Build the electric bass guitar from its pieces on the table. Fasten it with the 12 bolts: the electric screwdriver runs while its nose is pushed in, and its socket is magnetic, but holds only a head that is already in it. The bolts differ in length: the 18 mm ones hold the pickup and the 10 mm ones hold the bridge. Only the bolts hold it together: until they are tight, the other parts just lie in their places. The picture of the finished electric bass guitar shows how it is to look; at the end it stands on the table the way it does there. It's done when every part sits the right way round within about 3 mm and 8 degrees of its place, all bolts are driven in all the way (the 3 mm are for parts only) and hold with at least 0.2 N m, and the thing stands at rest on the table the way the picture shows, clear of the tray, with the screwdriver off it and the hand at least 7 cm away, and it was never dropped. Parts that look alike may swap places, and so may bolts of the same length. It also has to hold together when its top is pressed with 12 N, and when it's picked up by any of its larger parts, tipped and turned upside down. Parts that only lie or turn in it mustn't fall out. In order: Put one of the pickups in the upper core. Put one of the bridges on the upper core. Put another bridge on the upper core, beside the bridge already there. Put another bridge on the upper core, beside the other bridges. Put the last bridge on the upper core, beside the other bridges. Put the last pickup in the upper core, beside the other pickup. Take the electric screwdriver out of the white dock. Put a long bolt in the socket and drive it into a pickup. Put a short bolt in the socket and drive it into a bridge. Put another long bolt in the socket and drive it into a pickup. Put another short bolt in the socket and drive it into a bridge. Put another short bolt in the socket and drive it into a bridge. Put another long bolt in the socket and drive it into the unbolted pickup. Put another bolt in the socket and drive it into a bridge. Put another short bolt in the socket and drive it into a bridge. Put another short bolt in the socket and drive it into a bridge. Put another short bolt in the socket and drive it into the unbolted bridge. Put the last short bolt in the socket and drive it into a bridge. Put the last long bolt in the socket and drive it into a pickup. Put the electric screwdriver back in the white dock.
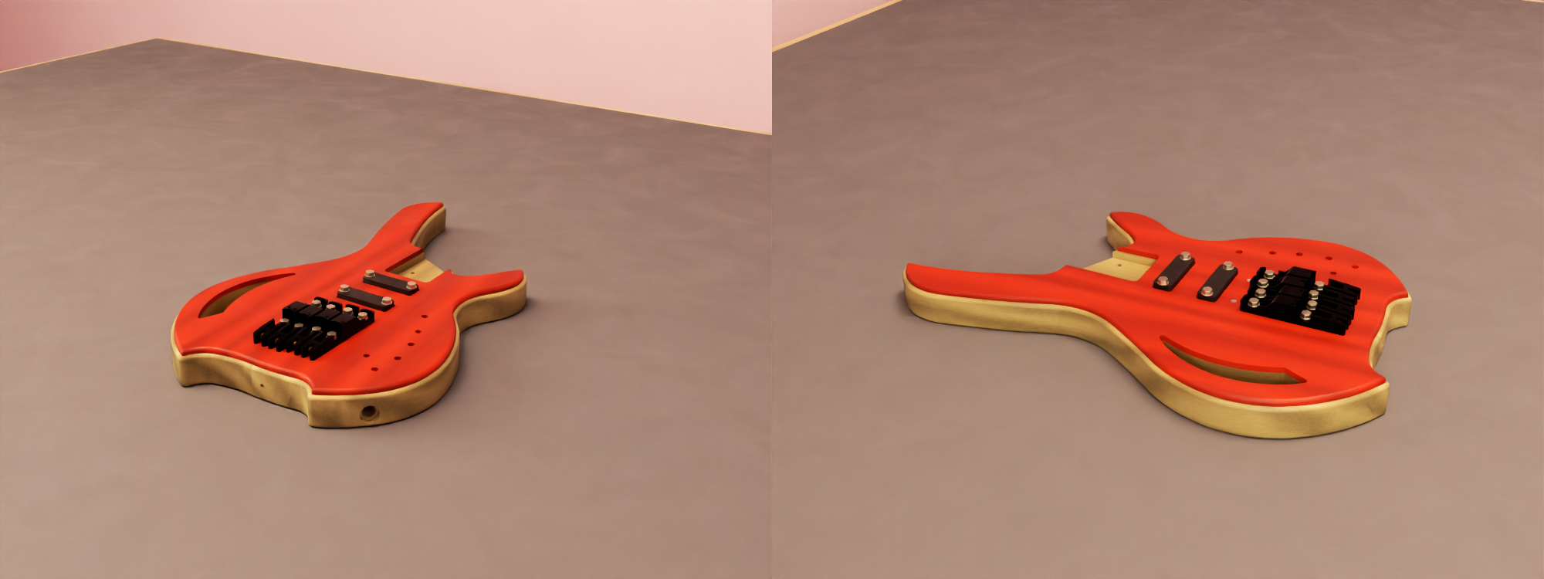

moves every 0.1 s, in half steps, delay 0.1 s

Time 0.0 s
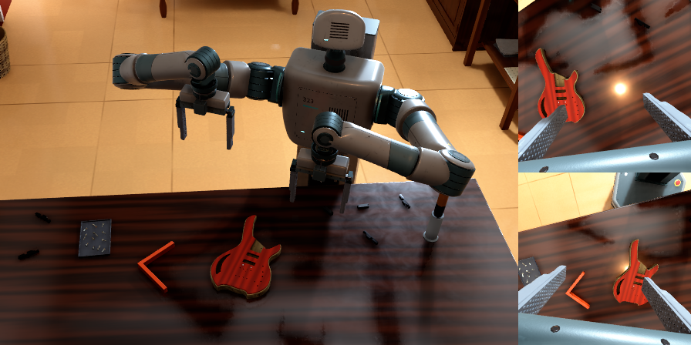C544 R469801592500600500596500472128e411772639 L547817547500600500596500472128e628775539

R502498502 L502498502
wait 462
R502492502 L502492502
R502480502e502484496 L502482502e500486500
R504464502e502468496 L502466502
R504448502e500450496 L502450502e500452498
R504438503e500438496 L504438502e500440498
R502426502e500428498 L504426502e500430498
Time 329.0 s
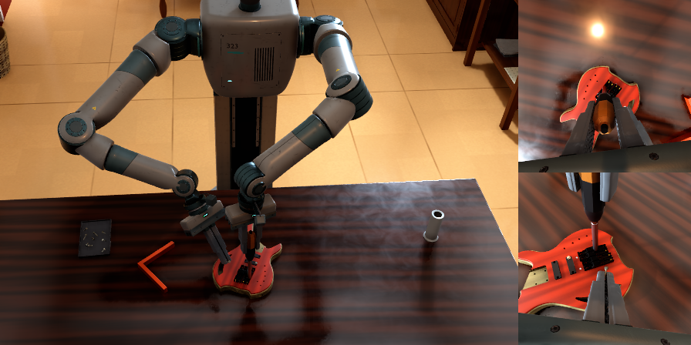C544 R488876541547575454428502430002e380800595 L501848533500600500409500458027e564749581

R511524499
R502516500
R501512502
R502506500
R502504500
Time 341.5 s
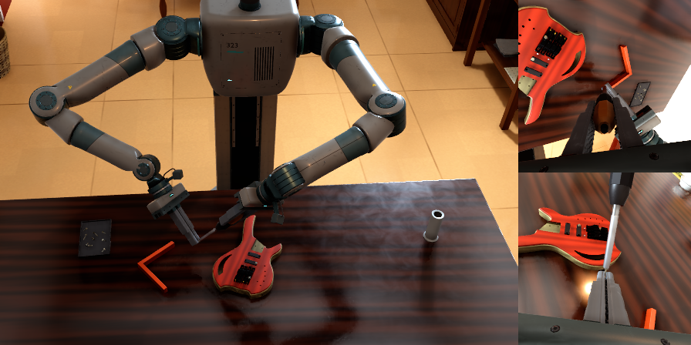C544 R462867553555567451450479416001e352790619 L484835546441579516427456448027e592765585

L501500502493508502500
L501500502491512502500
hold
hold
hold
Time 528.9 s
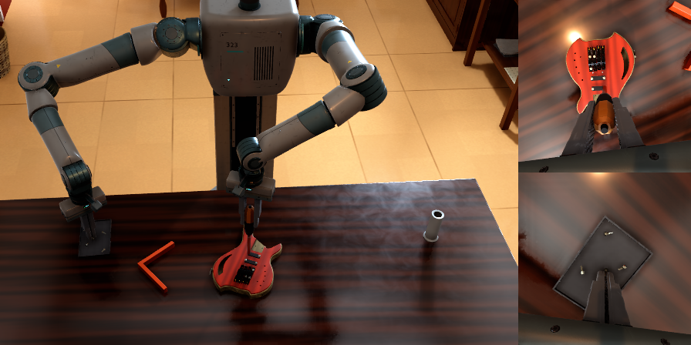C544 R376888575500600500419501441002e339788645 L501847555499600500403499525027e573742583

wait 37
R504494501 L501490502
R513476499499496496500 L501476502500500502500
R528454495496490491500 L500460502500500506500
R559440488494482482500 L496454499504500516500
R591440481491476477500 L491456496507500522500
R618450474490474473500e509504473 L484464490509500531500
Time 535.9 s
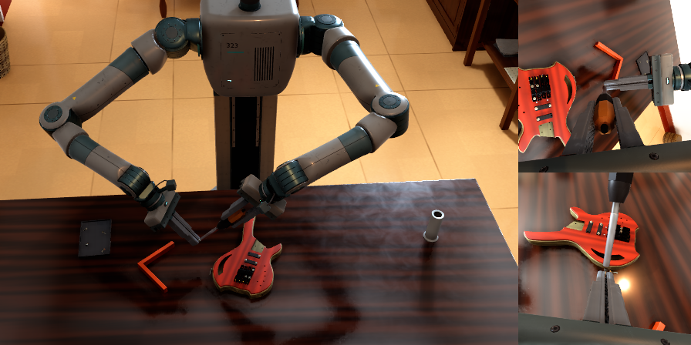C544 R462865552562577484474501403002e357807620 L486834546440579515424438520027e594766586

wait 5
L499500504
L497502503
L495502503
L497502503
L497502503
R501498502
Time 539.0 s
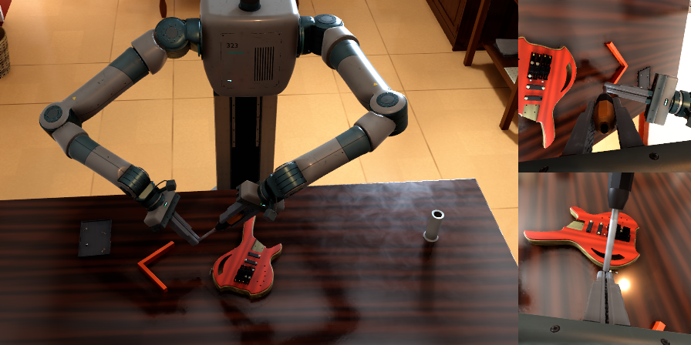C544 R462865552562577484475500403001e357807621 L484835546440578515421444476027e593763585

R501496502 L503498503548436487500
L501498502548436487500
L501498502548436487500
L501498502548438487500
L501498502542446488500
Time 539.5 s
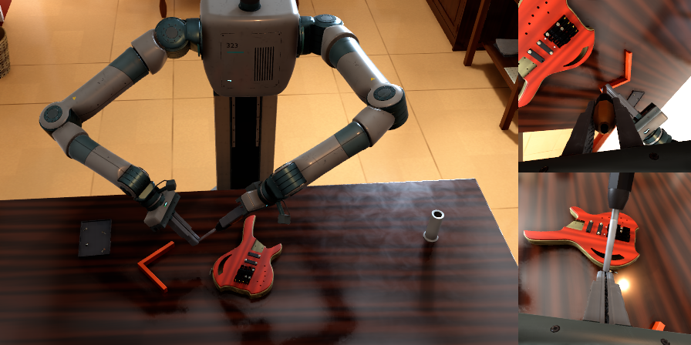C544 R462865552562577484475500403001e357807621 L484836546439578515441468426027e591757585

L501498502522470493500
L501498502502494499500
L501498504492508500500
L501498504491512502500
hold
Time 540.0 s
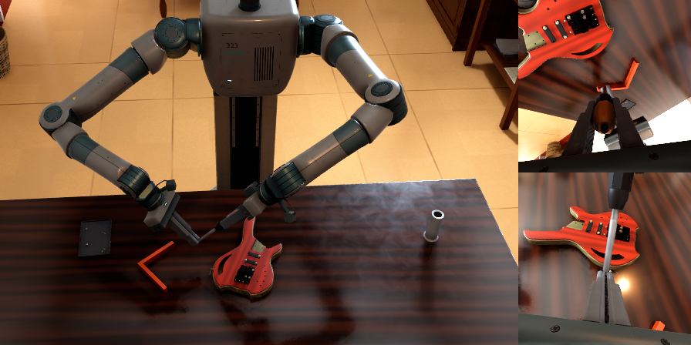C544 R462865552562577484475500403002e357807621 L484836546440578515452479415027e590756585

L501500502
hold
hold
hold
hold
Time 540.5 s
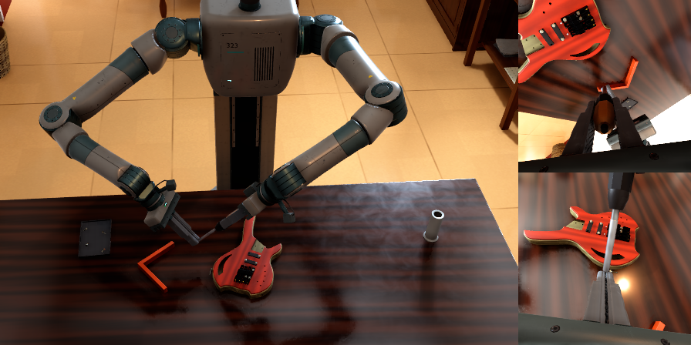C544 R462865552562577484475500403001e357807621 L484836546439578515450477417027e590756585

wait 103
R504498501500500500514
R504498501500500500508
R501498502
hold
hold
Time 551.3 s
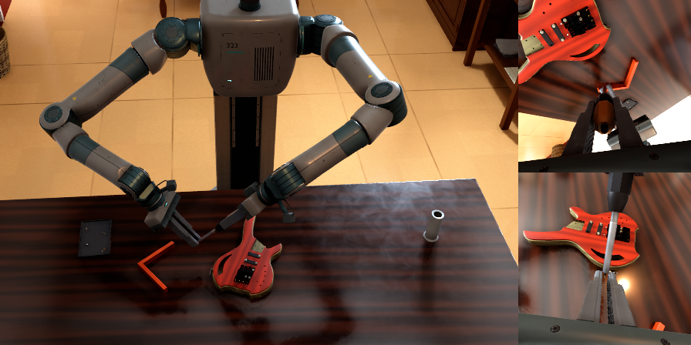C544 R462865552562577484475500403009e357807620 L484836546440578515449477417027e590756585

hold
R499496504 L503494503
R484488506502502500500 L515484500499500498500
R467480510505508503500 L527472499496500491500
R445478513513516505500e475466517 L536470495493500480500e484438504
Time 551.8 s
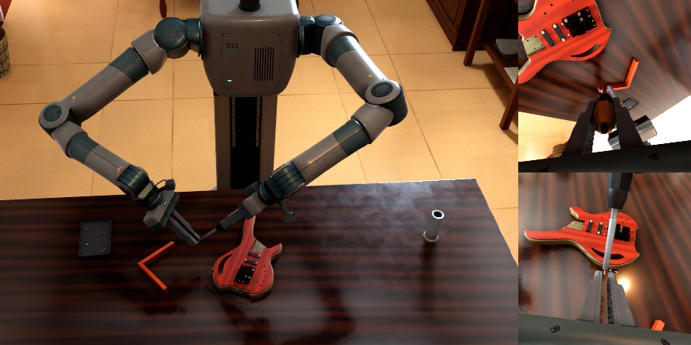C544 R460864553562577484473501404009e356805622 L486835546441579515449478417027e590754585

R432482516520524509500 L541478494492500467500
R423492518526530511500 L543492492490500458500
R419500519528534511500 L546502489488500456500
R419506519530536512500 L549510485487500453500
R419508519528536513500 L547518485487500453500
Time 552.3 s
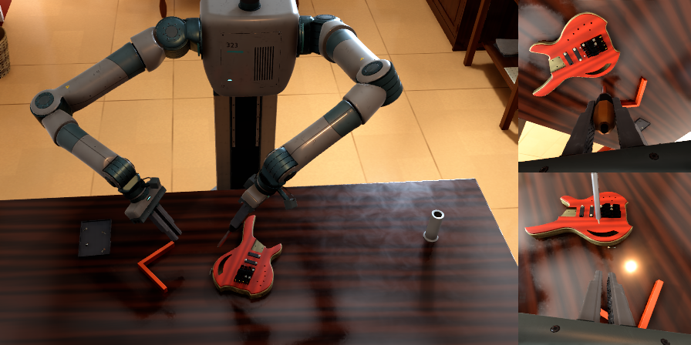C544 R444863556553584486453515413009e350798627 L494833544465593509444487418027e581738586

R421510519527538515500 L542524488487500453500
R419512521525538515500 L535528490488500456500
R417514520523538514500 L527528492489500460500e419490494
R417516520523538514500 L518526494492500467500e436510490
R417516518521540516500 L511524499493500478500
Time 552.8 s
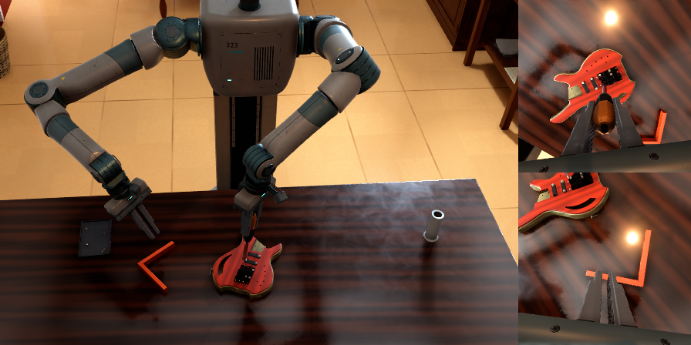C544 R426866560541590489430524433009e345793632 L501839541495600501442498419027e565731586

R419516519521540516500 L506522501
R417516518521540516500 L503516503
R417518520519540515500 L503510503
R415518518517542516500 L501504502
R415518518517542516500
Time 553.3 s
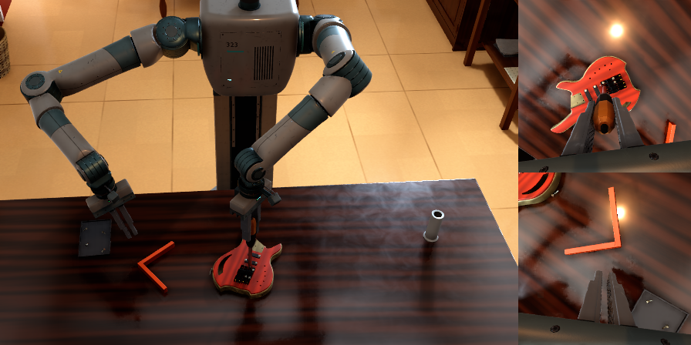C544 R409870563529596493411523460009e342789637 L502843541500600499442500419027e562733585

R418516517516542518500
R418516517514542518500 L501498502
R419516519512542517500
R419520521512542517500
R419524521510542517500
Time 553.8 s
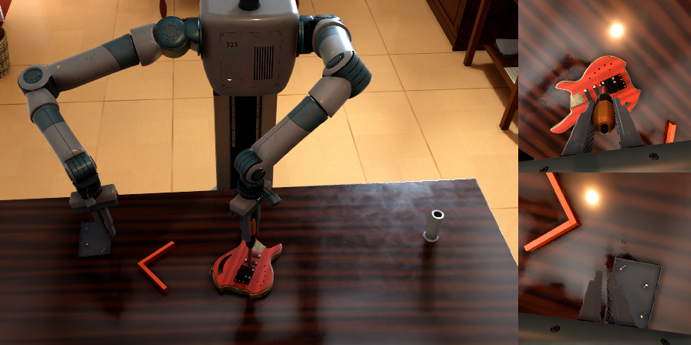C544 R391874566515599496401515491009e340787641 L501844541500600500442500419027e562734585

R421528519510542519500
R426534517508542518500
R435538515506538518500
R456540512505530514500
R475538508504520509500
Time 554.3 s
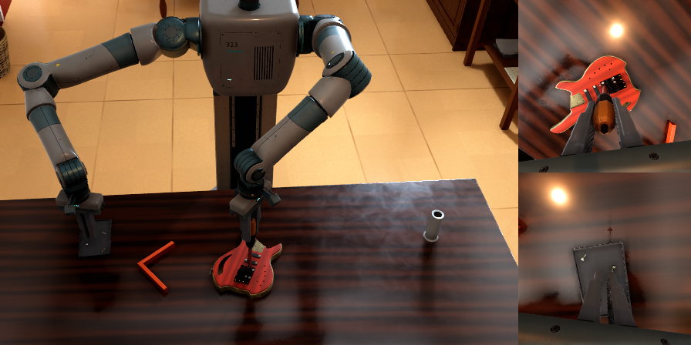C544 R376882569503600499402503520009e340787643 L501844541500600500442500419027e562734585

R493526504500512506500
hold
hold
hold
hold
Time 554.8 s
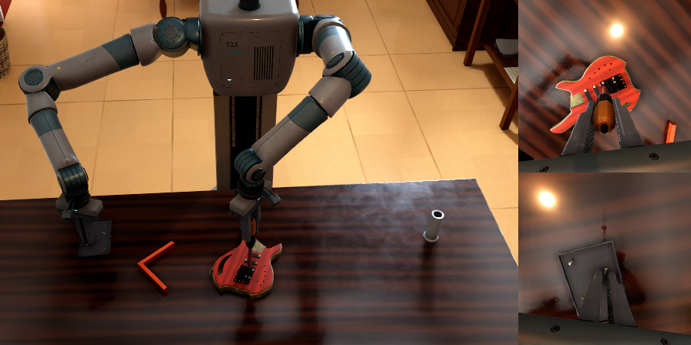C544 R375886570500600500403500526009e340789642 L501844541500600500442500419027e562734585

hold
hold
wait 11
R501498502
R501502502 L501500502
R501506502 L501502502
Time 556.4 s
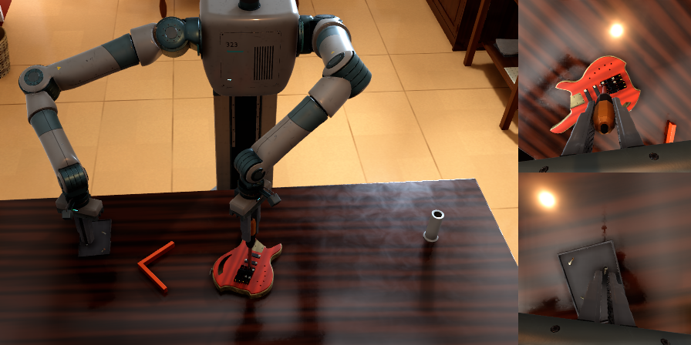C544 R375886570500600500403500525009e340789643 L501844541500600500442500419027e562734585

R501508502 L501504504
R501510502 L501506504
R503508503
R503506503 L503504503
hold
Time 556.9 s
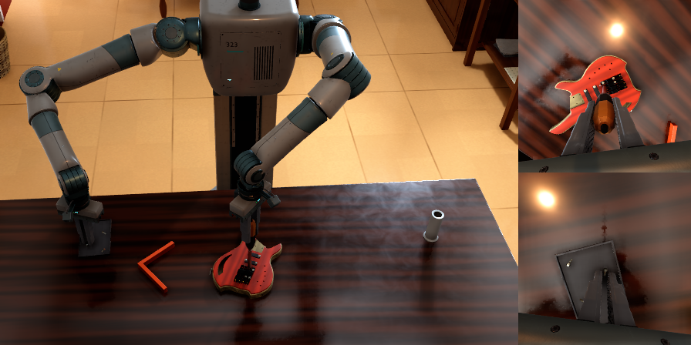C544 R375888570500600500403500525009e341790642 L501845541500600500442500419027e561735584

hold
R502498500500500500491
hold
hold
hold
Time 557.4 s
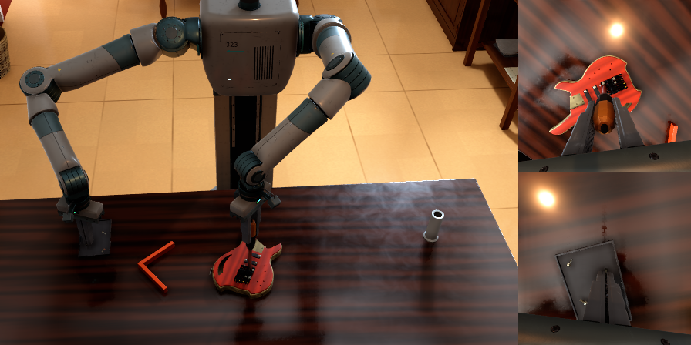C544 R375888570500600500403500526002e341790642 L501846541500600500442500419027e562735584

R501498502
hold
hold
hold
L501496502
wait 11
L501498502e503518495
Re502498492 L500500502
L500500500e508530492
L500498498
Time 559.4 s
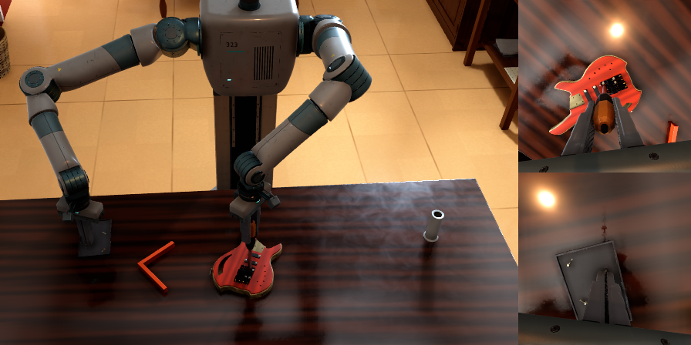C544 R375888570500600500403500526002e341789642 L501846541500600500442500419027e563737584

hold
L502500500
L501500502
L501500502
hold
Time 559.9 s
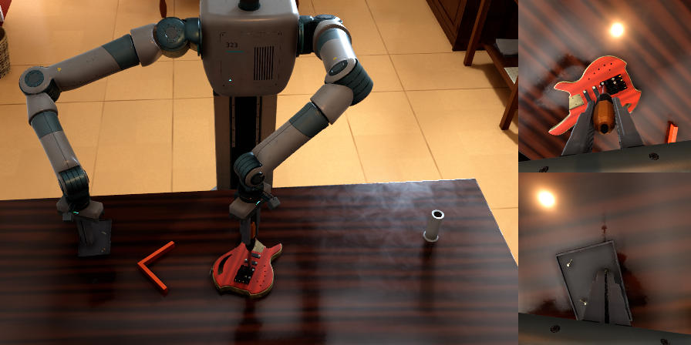C544 R375888570500600500403500526002e341789642 L501846541500600500442500419027e563738583

hold
L501500502
hold
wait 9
L503498505
hold
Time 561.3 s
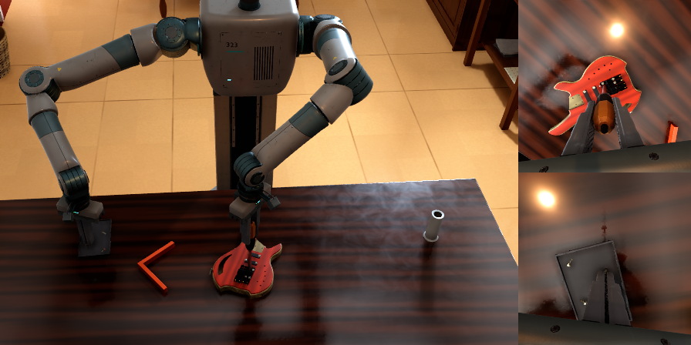C544 R375888570500600500403500526002e341789642 L501846541500600500442500419027e563738584

L504498507
L503498505
L500498502
L500496500
L502496500
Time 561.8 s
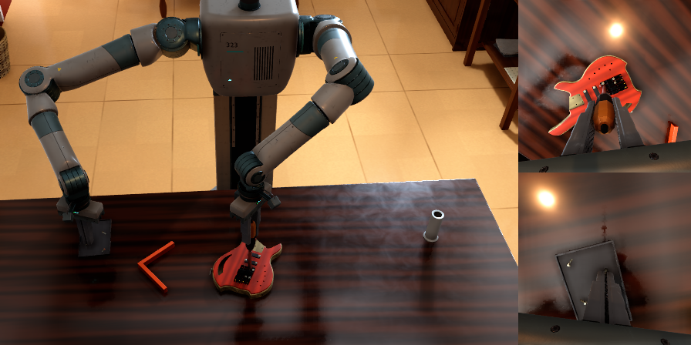C544 R375888570500600500403500525002e341789642 L501847541500600499442500419027e564738584

hold
L501498504
L499498504
L500498500
hold
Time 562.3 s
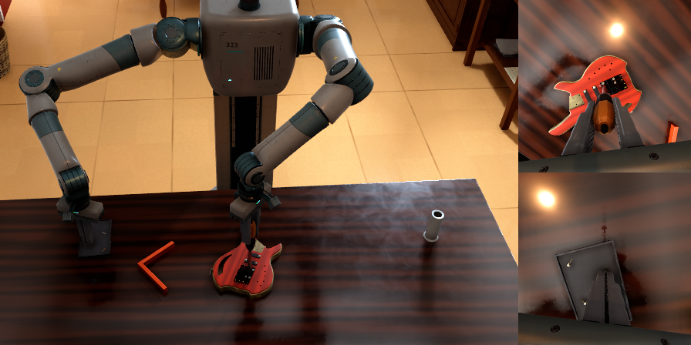C544 R375888570500600500403500526002e341789642 L501847541500600499442500419027e563738584

L501498502
L503498505
hold
hold
hold
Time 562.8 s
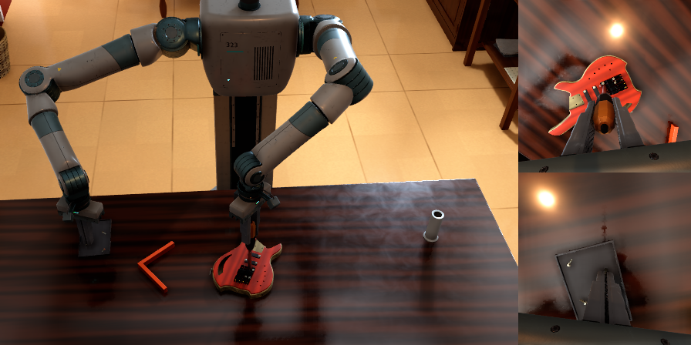C544 R375888570500600500403500526002e341789642 L501847541500600499442500419027e564738584

hold
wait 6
R504494501500498500500
R513474499497494497500 L501502502
R532452494493488494500 L501506502
R566444483488480489500 L501508502
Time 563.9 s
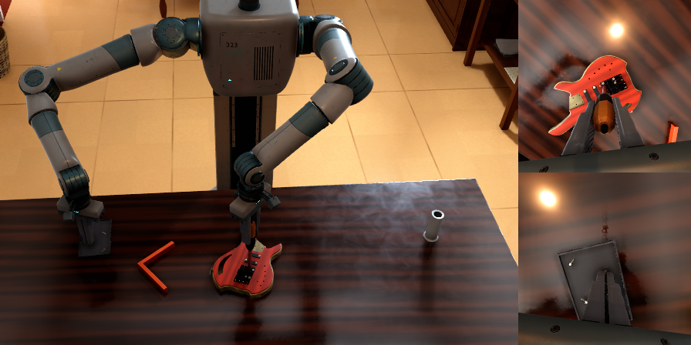C544 R377885569501600498403502523002e340788642 L501847541500600499442500419027e563738584

R602450472485472486500 L501510502
R630464464481466485500
R641476463479464484500
R645484462479464486500 L501508502
R647488463477466486500e531536452
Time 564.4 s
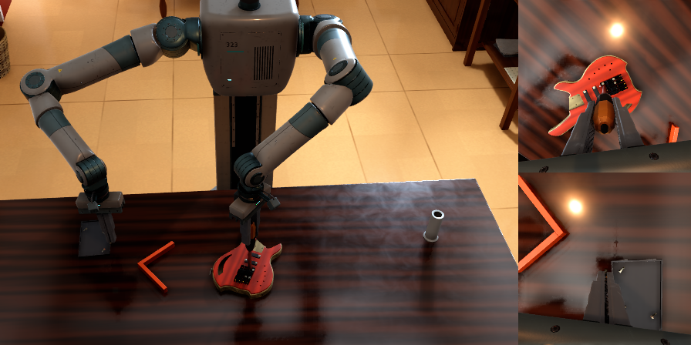C544 R401878562513598487401513499002e343791637 L501847541500600500442500419027e563739583

R647490464476466488500
R645490466474466487500
R645490466474466489500
R645490466472466489500 L501506502
R645490466471468491500
